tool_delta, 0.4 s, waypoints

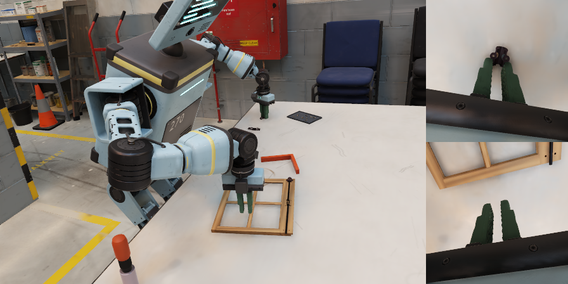R 22 641 916, 0 100 0, 98 0 -22, 13. L 185 740 1857, 0 100 0, -61 0 79, 15. Base. Camera 755, -5 42 91, 99 11 0

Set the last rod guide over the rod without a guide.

R500500500 L500501486500500500495 B500500500
